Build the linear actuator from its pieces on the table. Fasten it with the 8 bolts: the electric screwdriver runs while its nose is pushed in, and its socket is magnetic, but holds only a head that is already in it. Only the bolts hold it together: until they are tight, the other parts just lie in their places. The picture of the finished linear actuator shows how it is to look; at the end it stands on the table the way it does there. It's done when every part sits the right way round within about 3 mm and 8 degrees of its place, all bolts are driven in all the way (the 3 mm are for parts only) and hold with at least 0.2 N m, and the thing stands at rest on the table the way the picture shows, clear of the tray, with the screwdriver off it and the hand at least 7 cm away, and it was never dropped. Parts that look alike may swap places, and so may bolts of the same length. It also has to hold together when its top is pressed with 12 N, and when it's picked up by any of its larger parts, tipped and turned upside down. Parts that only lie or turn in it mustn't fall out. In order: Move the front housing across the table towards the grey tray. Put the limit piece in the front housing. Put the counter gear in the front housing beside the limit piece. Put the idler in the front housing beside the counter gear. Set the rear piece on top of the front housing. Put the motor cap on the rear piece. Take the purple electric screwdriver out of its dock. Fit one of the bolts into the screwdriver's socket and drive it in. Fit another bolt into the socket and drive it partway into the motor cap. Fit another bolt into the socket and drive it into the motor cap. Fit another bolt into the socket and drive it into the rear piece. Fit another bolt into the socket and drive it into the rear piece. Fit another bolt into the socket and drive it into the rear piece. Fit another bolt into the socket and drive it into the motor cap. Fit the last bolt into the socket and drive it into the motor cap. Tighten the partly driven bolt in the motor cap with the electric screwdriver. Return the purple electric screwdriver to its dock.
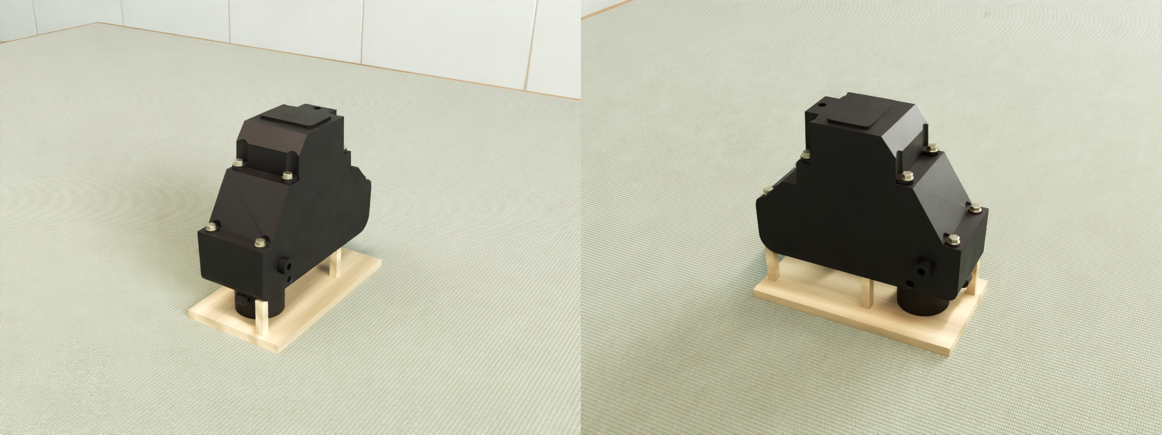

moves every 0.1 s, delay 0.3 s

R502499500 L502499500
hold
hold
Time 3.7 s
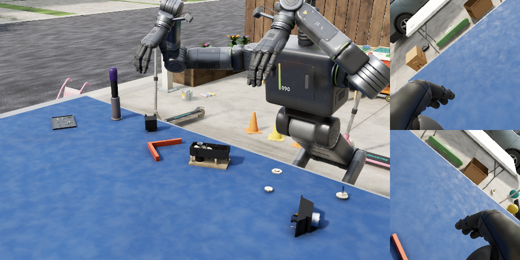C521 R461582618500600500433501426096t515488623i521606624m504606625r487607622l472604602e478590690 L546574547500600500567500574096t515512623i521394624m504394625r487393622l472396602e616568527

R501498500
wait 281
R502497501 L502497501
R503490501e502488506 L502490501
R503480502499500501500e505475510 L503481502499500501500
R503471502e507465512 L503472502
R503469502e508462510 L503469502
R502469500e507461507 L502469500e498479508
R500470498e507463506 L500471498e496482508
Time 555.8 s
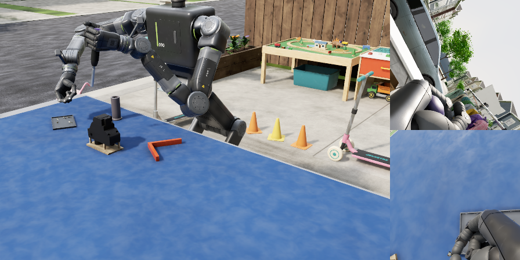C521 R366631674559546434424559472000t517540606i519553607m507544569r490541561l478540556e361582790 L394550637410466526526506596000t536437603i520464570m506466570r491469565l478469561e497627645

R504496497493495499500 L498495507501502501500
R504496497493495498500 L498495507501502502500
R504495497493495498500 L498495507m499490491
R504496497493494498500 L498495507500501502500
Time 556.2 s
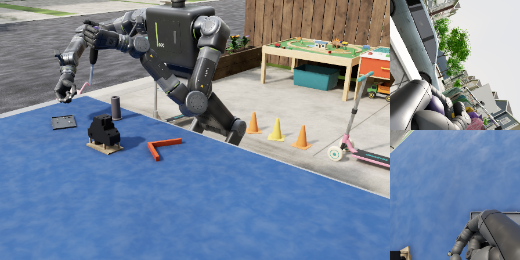C521 R367630673566538435428557460000t517541606i519553607m507544569r490541561l478540556e361582791 L393549640411463528528506596000t536437603i520464570m506466569r491469565l478469560e495627645

R504496497493494499500e501504499 L498495507501502502500
R503497497493495499500 L498496506501502502500
R503496498493495498500 L499495506501502502500e495500501
R503497498493494498500t501500500 L499495507
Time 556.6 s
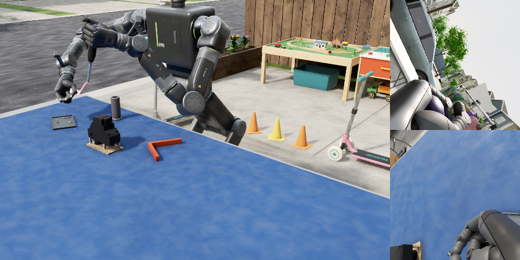C521 R368628672571530437433555450000t517541606i519553607m507544569r490541561l478540556e362584791 L392547643413461530530506595000t536437603i520464570m505466569r491469565l478469560e493627647

R503496497492494498500 L498494508500502502500
R504496497492494498500 L498494508500502502500m500489492
R504496497493494498500 L498495507501502502500
R504495497493494498500 L499495507r499489489
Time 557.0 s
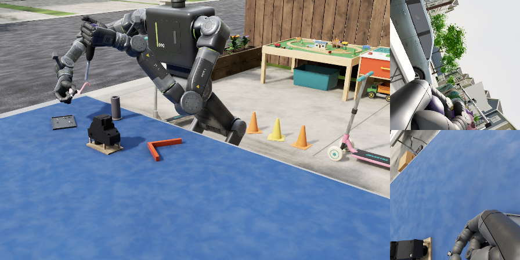C521 R369627671577522440438551440000t517540606i519553607m507544569r490541561l478540556e362588790 L391546645415458531532505595000t536437603i520464570m505466569r491469565l478469560e490628648

R504495497492494498500 L499495507501502501500
R504495497492494498500 L498495507501502502500l500492488
R503496497492494498500 L497494507501502502500
R504496497492494498500 L497495507501501502500
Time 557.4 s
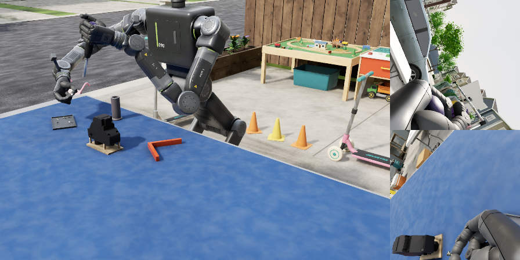C521 R370625670582514444445546430000t518540606i519553607m507544569r490541561l478540556e364594789 L389544648417456533534505594000t536437603i520464570m505466569r491469565l478469560e488628651

R505496497491494498500i500499500 L498495507500501502500
R505495496491494498500 L499495507500502502500
R505496496491493498500 L499495507500502501500
R504495496491493498500t500501499 L499495506501502501500l500491487e496498501
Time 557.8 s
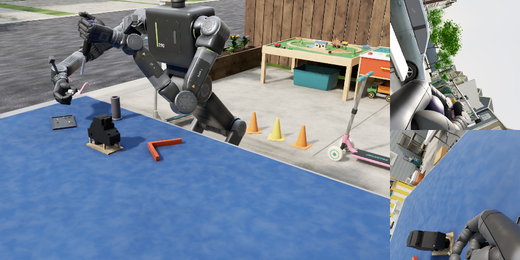C521 R371624669587506451452539421000t518540606i519553607m507544569r490541561l478540556e366600786 L388543651419453534536505593000t536437603i520464570m505466569r491469565l478469560e485628653

R505495496491492498500 L499495506501501502500
R505494496490492498500 L499494506501501502500
R506494495490492497500e510520479 L499496506500502501500r498489490
R506494495489492497500t500501500 L499496505500502501500e497498499
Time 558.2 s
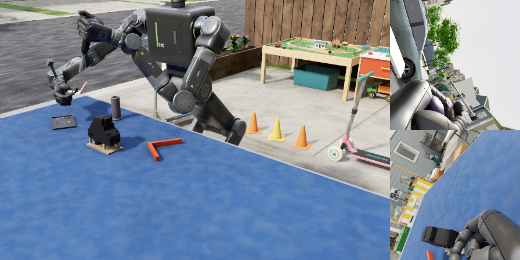C521 R373622668591497459461530413000t518540606i519553608m507544569r490541561l478540556e369606781 L387541653421451536538505592000t536437603i520464570m505466569r491470565l478469560e484628655

R506495495489491497500 L499497504e498498498
R505493495488491498500e508512472 L499496504501501501500i501490485e498497498
R505493494488491497500 L499497504l501491488e499497496
R509492494489491497500e510511472 L500497504500501501500r499489490e499498496
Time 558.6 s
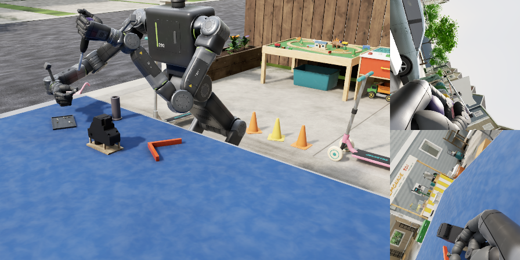C521 R375620666595489470473518406000t518540606i519553608m507544569r490541561l478540556e372613773 L386540656423448537540505591000t536437603i520464570m505466569r491470565l478469560e482628656

R512488495492493498500 L501497503
R513487497495495499500 Li502490485
R511488499 L501497503
R507493500 L501498503500500501500
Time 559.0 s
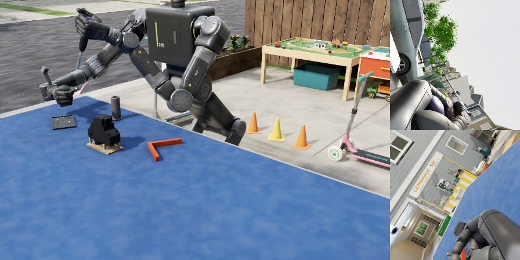C521 R377618664597482484485503401000t518540606i519553608m507544569r490541561l478540556e375617762 L385540657424447537541505591000t536437603i519464570m505466569r491469565l478469560e481627655

Ll500491489
hold
Lm500490492
hold
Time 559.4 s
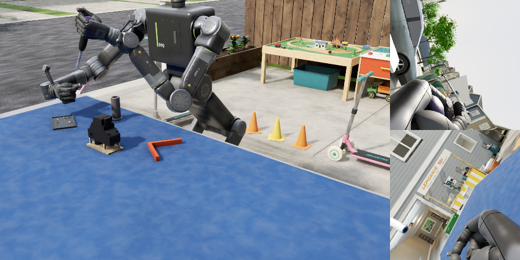C521 R380614664597481488488501401000t518540606i519553608m507544569r490541561l478540556e376618760 L385539658424447537541505591000t536437603i520464570m505466569r491469565l478469560e481627656

R502498500
hold
hold
hold
hold
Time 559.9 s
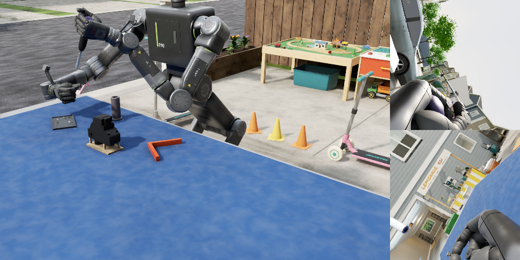C521 R380614664597481488488501401000t518540606i519553608m507544569r490541561l478540556e376618760 L385539658424446537541505591000t536437603i520464570m506466569r491469565l478469560e481627657

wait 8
L501498500500500499500
L499499502499500498500
L496501505498500497500
L489505509495500493500e498492488
L484508513493500490500
L478511517490500487500e493483480
L475513519489500485500
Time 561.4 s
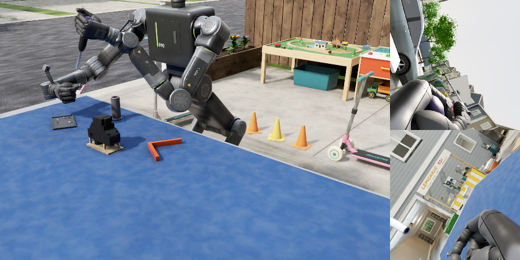C521 R380614664597481488488501401000t518540606i519553608m507544569r490541561l478540556e376618760 L384540659423449538541506591000t536437603i520464570m506466569r491469565l478469560e481627656

L473513520489500484500e485476480
L474512520489500485500
L479513517490500487500l500491490
L485513513493500490500
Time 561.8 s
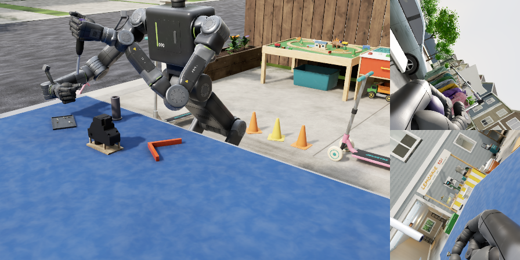C521 R380614664597481488488501401000t518540606i519553608m507544569r490541561l478540556e376618760 L375546665416466543542510590000t536437603i520464570m506466569r491469565l478469560e478621650

L493512507496500494500e497495497
L498508503
L501504500
hold
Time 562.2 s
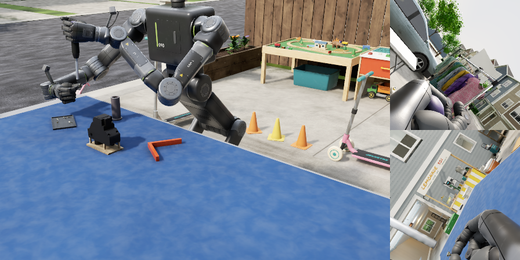C521 R380614664597481488488501401000t518540606i519553608m507544569r490541561l478540556e376618761 L365553672412487546544513589000t536437603i520464570m506466569r491469565l478469561e472614646

Ll501491489
L502498500
hold
Rt499501499 Ll500491488
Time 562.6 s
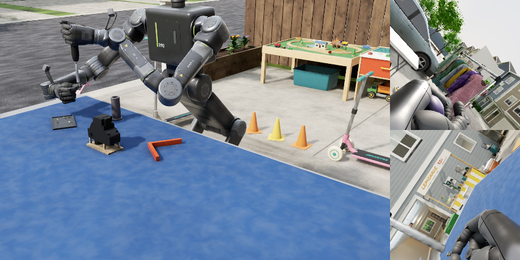C521 R380614664597481488488501401000t518540606i519553608m507544569r490541561l478540556e376618761 L364556673412489546545514588000t536437603i520464570m506466569r491469565l478468561e473614646

hold
hold
Rt500501500
hold
hold
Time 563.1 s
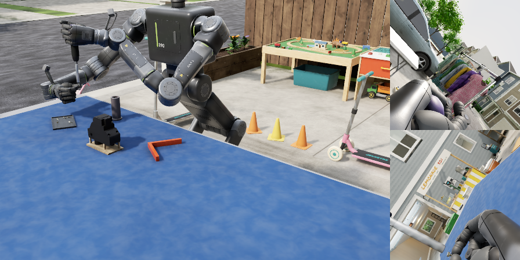C521 R380614664597481488488501401000t517540606i519553608m507544569r490541561l478540556e376618761 L364556673412489546545514588000t536437603i520464570m506466569r491469565l478469561e473614646

Ri500498499
hold
hold
Ll500492488
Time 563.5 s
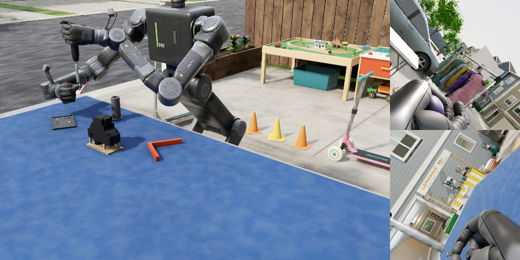C521 R380614664597481488488501401000t517540606i519553608m507544569r490541561l478540556e376618761 L364556673412489546545514588000t536437603i520464570m506466569r491469565l478469561e473614646

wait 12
Rt501501499
hold
hold
Ll500492487
Ri500499499
hold
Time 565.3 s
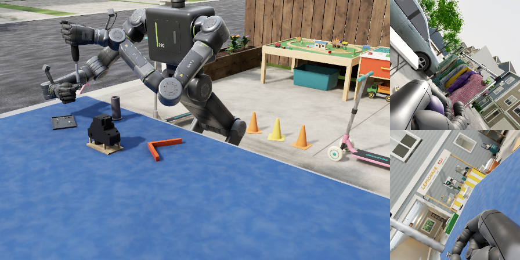C521 R380614664597481488488501401000t517540606i519553608m507544569r490541561l478540556e376618761 L364555673412489546545514588000t536437603i520464570m506466569r491469565l478469560e473614646

Lr499489490l500491488
hold
hold
hold
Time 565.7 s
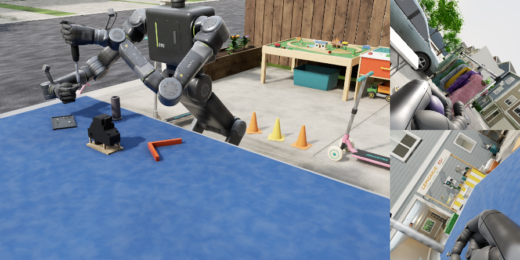C521 R380614664597481488488501401000t518540606i519553607m507544569r490541561l478540556e376618761 L364556673412489546545514588000t536437603i520464570m506466569r491469565l478469560e473614646

hold
hold
hold
hold
hold
Ll501491489
hold
hold
Li502491484
hold
hold
hold
hold
Lm499489492
hold
hold
hold
hold
Li502490485
hold
hold
Ll500491489
hold
Lm500489492
Ll500491489
hold
hold
hold
hold
hold
hold
hold
Lr498489490
hold
hold
hold
hold
Lr499489490
hold
Ll500491488
hold
hold
Lm500490492
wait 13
Li501490485
hold
hold
hold
Li502490485
hold
Ll500492487
hold
L502498500
L505498499500497501500l500491488
L508498498500495503500e502507507
L511499498500493504500m500489492e504508506
L512499497500492505500e505506504
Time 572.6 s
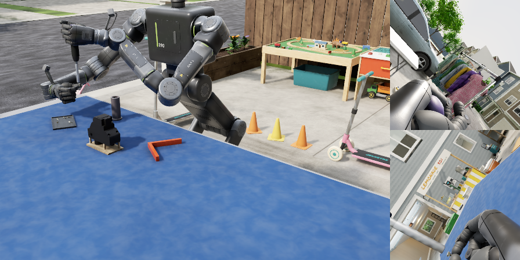C521 R380614664597481488488501401000t518540606i519553607m507544569r490541561l478540556e376618761 L364555673412489546545514588000t536437603i520464570m506466569r491469565l478469560e473614646

L512499497500492505500
L510499498500494504500r499489490
L506499499500496502500
Ll501491488e499501501
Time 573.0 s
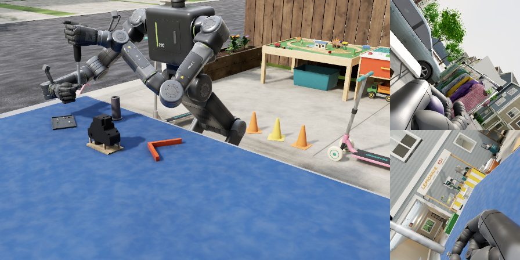C521 R380614664597481488488501401000t518540606i519553607m507544569r490541561l478540556e376618760 L368555671409484538536516592000t536437603i520464570m506466569r491469565l478469560e474618649

hold
hold
Ll500491489
hold
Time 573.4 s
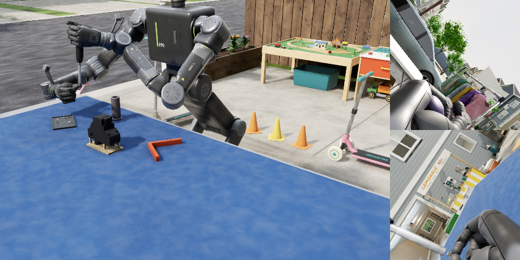C521 R380614664597481488488501401000t518540606i519553607m507544569r490541561l478540556e376618760 L370555670408480533530517594000t536437603i520464570m506466569r491469565l478469560e475620651

hold
L502498500
hold
hold
hold
hold
hold
Li502490486
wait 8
Lm499489492
hold
hold
hold
Lr499489491
hold
hold
hold
hold
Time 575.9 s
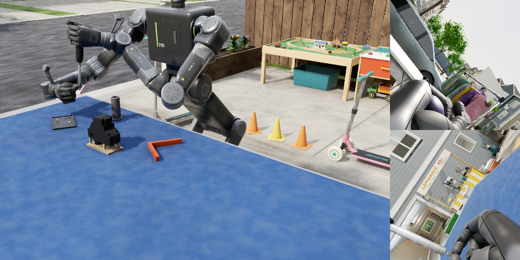C521 R380614664597481488488501401000t518540606i519553607m507544569r490541561l478540556e376618760 L370555670408480533530517594000t536437603i520464570m505466569r491469565l478469560e475620651

hold
hold
hold
hold
Lm500490492
Lr498489490
Li501490485
hold
Lr499489490
Li502490485
hold
hold
hold
Ll501491488
hold
hold
hold
hold
hold
hold
hold
hold
hold
hold
hold
Ll500491488
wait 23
Ll499491489
hold
Lm500490492
hold
hold
Ll500491488
hold
hold
hold
hold
Lr499489489l501491488
hold
hold
hold
hold
Lr499489490
hold
hold
hold
hold
R502498499
R502497499
R503497499
R503497500
hold
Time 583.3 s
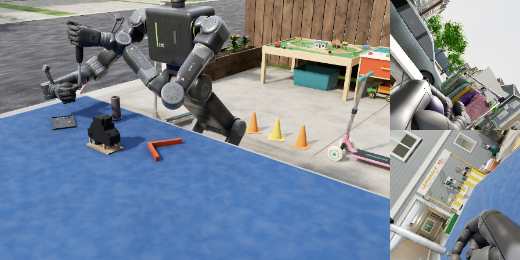C521 R380614664597481488488501401000t518540606i519553607m507544569r490541561l478540556e376618760 L370555670408480533530517594000t536437603i520464570m506466569r491469565l478469560e475620651

Ll500492488
R501498500
hold
R501497500
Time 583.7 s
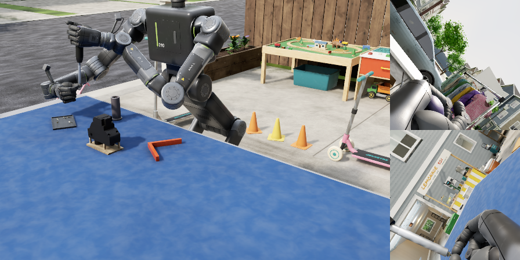C521 R381613664597481488488501401000t518540606i519553607m507544569r490541561l478540556e376618761 L370555670408480533530517594000t536437603i520464570m506466569r491469565l478469560e475620651

Lm500489493
Lr498489490
R502498500
hold
R502498500
R502498500
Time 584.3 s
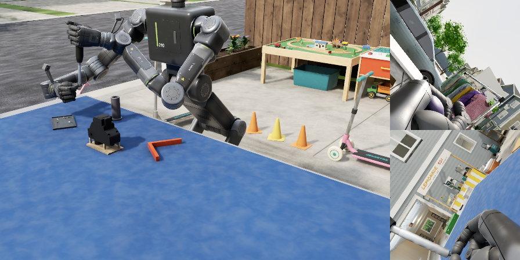C521 R381613664597481488488501401000t518540606i519553607m507544569r490541561l478540556e376618761 L370555670408480533530517594000t536437603i520464570m506466569r491469565l478469560e475620651

Lr499489490
R501499500
Lm500490492
hold
Ll500491487
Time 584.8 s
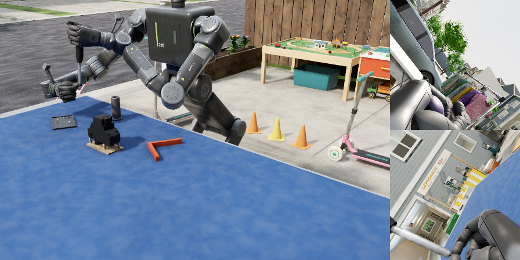C521 R381612664597481488488501401000t518540606i519553607m507544569r490541561l478540556e376618761 L370555670408481533530517594000t536437603i520464570m506466569r491469565l478469560e475620651

R502498500
hold
R502497500
Lm499490492
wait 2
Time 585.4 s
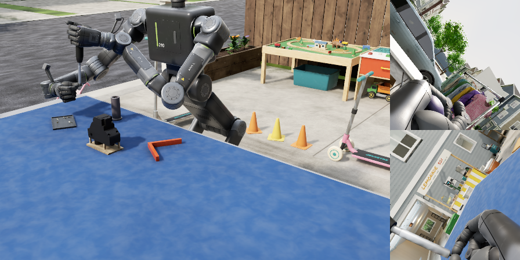C521 R381612663597481488488501401000t518540606i519553607m507544569r490541561l478540556e376618761 L370555670408480533530517594000t536437603i520464570m506466569r491469565l478469560e475620651

R501500500 Ll501491488
R501501500
R501504500
R500505501
R500506501
R501505500
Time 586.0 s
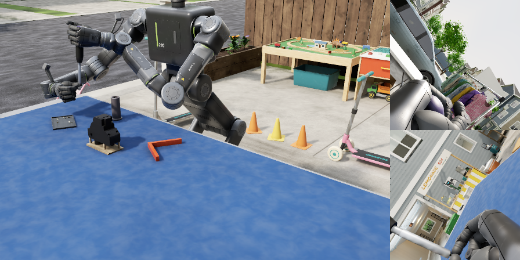C521 R381613663597481488488501401000t518540606i519553607m507544569r490541561l478540556e376618760 L370555670408480533530517594000t536437603i520464570m505466569r491469565l478469560e475620651

hold
hold
Lm500489493l500491488
Lr499489491
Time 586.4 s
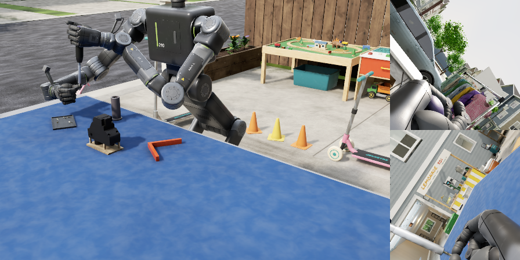C521 R380615664597481488488501401000t518540606i519553607m507544569r490541561l478540556e377619760 L370555670408480533530517594000t536437603i520464570m505466569r491469565l478469560e475620651

hold
hold
hold
hold
hold
hold
Lm500490492
hold
Lr499489490
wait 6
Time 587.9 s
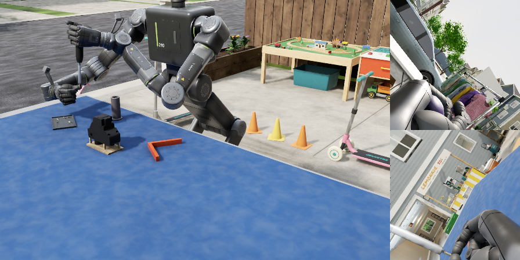C521 R381615663597481488488501401000t518540606i519553607m507544569r490541561l478540556e377619760 L370555670408480533530517594000t536437603i520464570m506466569r491469565l478469560e475620651

hold
hold
hold
hold
Lr498489490
hold
hold
hold
hold
hold
hold
hold
hold
hold
hold
hold
hold
Lr499489491
hold
Lm499489492
hold
hold
Lr499489490
hold
hold
hold
hold
hold
hold
hold
hold
hold
hold
Lm500489492
Ll500491489
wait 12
Ll500491488
hold
hold
hold
hold
hold
Li502490485
Lm500490492
hold
hold
hold
hold
hold
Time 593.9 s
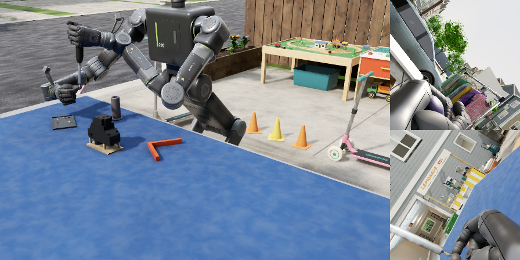C521 R380615663597481488488501401000t518541605i519553607m507544569r490541561l478540556e377619760 L370555670408480533530517594000t536437603i520464570m506466569r491469565l478469560e475620651

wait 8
Lr498489490
Ll500492488
hold
Lm500489493
hold
hold
Lr499489490
hold
hold
hold
Lm500490492
hold
Ll501491487
hold
R500500500i500499500
R497501501t500499500i500501500m499500502r500500502l501500501 L501496500
R495502501500500501500t500497501i500503501m499499503l500500502 L501494500
R495501500501501506500t499496501i499504501m500499504r500500502 L502491500l500491488e497493493
R498499499503502511500r500500502l500500502 L502490499e497489488
R504495498504502515500m500500502r500500502 L504489494500500499500e500485481
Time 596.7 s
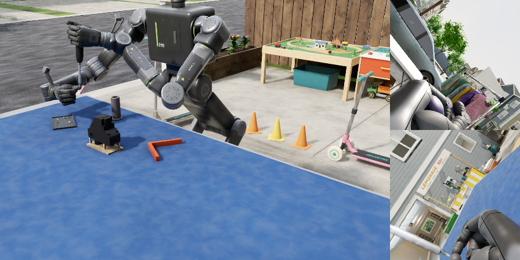C521 R380616664597481488488501401000t518541606i519553607m507544570r490541562l478540556e377619759 L370555670408480533530517594000t536437603i520464570m506466569r491469565l478469560e475620651

R511493496505502518500i500501500r500500502l501499502 L506490488
R515491495506503519500 L508491482m499489492e506490481
R516492496506503519500l500499501 L509494479500499498500
R516491496506503519500 L510496475e512493482
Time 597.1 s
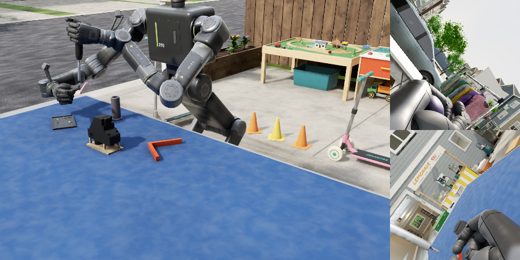C521 R379617663599493486486502401000t517537606i518556608m507543574r490541565l478540558e374616761 L370552669408480533530517594000t536437603i520464570m506466569r491469565l478469560e474616647

R515490495506503519500t501500500 L511497474500499498500
R516490496506503519500 L511498472500499498500e517494482
R516490496505503520500 L512499472500499498500e517494482
R516490496505503520500 L512502472500499498500
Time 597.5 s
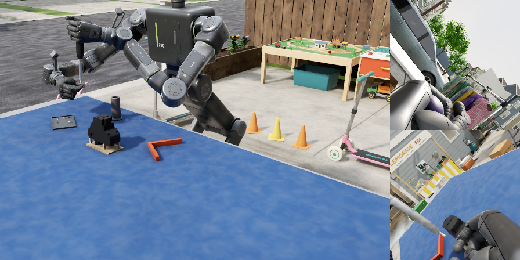C521 R384615661596520483481506402000t517536607i519557608m506543574r490541566l479539560e369610766 L373550661407482532529516594000t536437603i520464570m505466569r491469565l478469560e477613641

R516491496506503519500 L512504471500499498500
R517491496506503519500 L511505472500499498500
R517492497505503519500 L511507472500498498500
R517492496505502519500 L511508473
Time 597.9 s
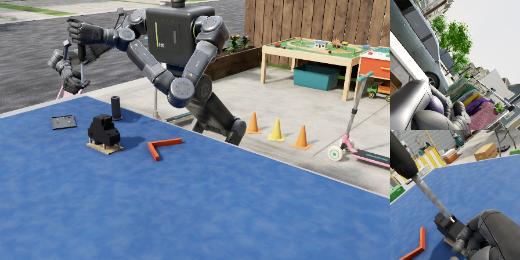C521 R390612659587546482475508403000t518536607i519557608m506543574r490541566l479539560e364602768 L377551650406483530528515595000t536437603i520464570m505466569r491469565l478469560e484612634

R517492496506502519500e492479484 L510509473500499498500
R517492496506503519500 L510508473500499498500
R518492496506503519500 L510509474500499498500r499489491
R518493496506503519500 L509511475500499498500
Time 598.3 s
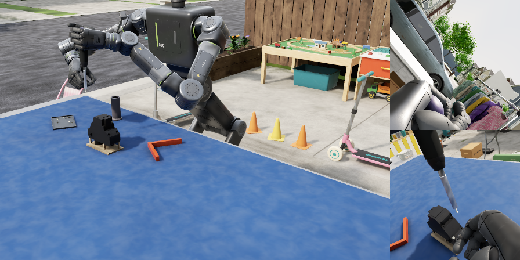C521 R395610658571568483469508405000t518536607i519557608m506543574r490541566l479539560e360594766 L380554638405485529527514595000t536437603i520464570m505466569r491469565l478469560e492612630

R518492495505503519500 L508511477500499498500
R517492495505503520500 L507512481
R517493495506503519500 L507512486500499498500m500490492e514501497
R517493495506502519500 L506513492
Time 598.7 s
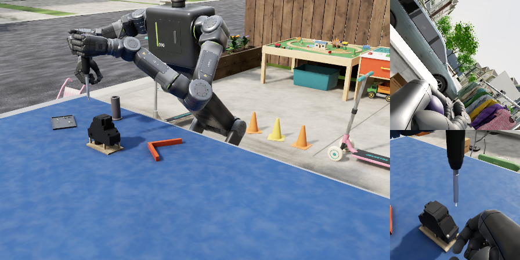C521 R401608656551585487464508407000t518536607i519557608m506543574r490541566l479539560e358587757 L384558628405487528526513596000t536437603i520464570m505466569r491469565l478469560e500612627

R517493496506502519500 L504513496
R517493496505502519500 L502510499
R516494497505503517500 L501508500e503504502
R512495497504502513500 L501505501
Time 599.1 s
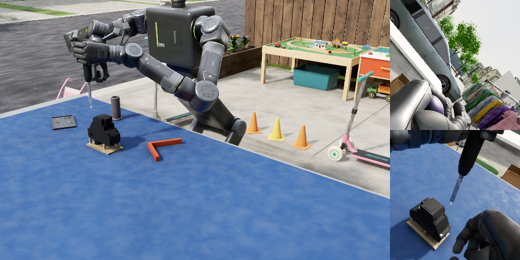C521 R407606654526596493458505409000t518536607i519557608m506543574r490541566l479539560e359581742 L386564621404488526525512596000t536437603i520464570m505466569r491469565l478469560e505613627

R507497498503501509500 L500504502r499489490
R503498500 L500501502
hold
hold
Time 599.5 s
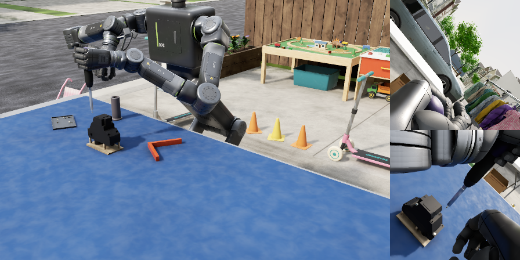C521 R412604652504600499455501411000t518536607i519557608m506543574r490541566l479539560e364574727 L386568620404488526525512596000t536437603i520464570m505466569r491469565l478469560e507615628

hold
R501499501
hold
Lm500489493
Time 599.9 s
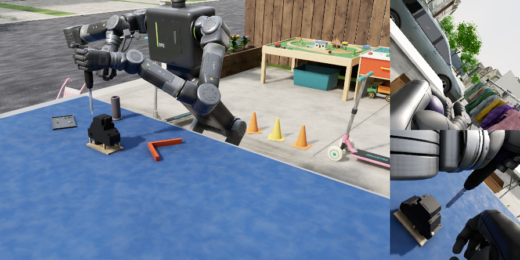C521 R412604652500600500455500411000t518536607i519557608m506543574r490541566l479539560e365573725 L386569621404488526525512596000t536437603i520464570m505466569r491469565l478469560e507616629

Li501490485
Ll500491489
hold
hold
Lm500490492
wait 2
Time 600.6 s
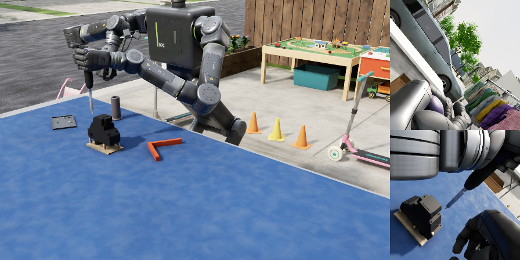C521 R412604652500600500455500411000t518536607i519557608m506543574r490541566l479539560e365573725 L386569621404488526525512596000t536436603i519464570m506465569r491469565l478469560e507616629

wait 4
Li502490485l500491488
Lr498489490
hold
hold
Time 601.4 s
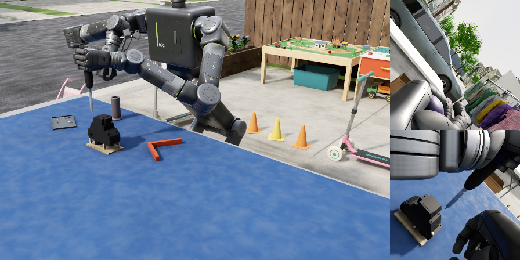C521 R412604652500600500455500411000t518536607i519557608m506543574r490541566l479539560e365573725 L386569621404488526525512596000t536436603i519464570m506466569r491469565l478469560e507616629

hold
hold
hold
hold
Lr499489490
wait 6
